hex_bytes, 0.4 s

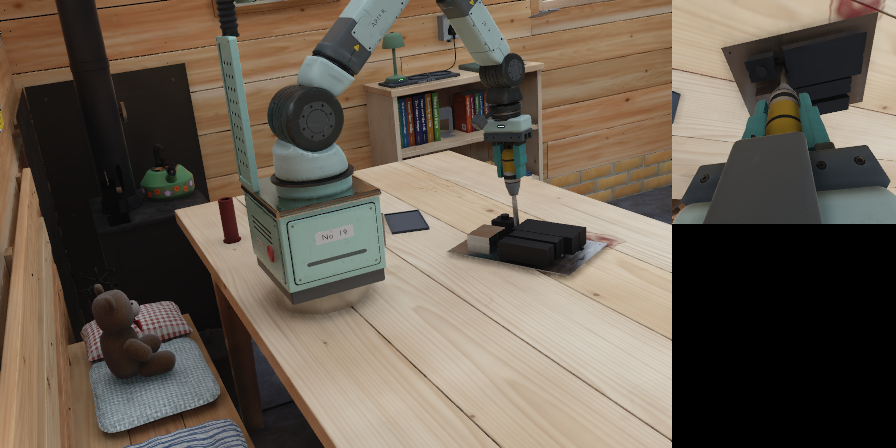R 343 453 1533, 5 100 -6, 74 -7 -67, 35. Camera 622, -4 33 94, 99 11 0

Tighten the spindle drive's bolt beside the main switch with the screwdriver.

81B8067FA800800800FFF
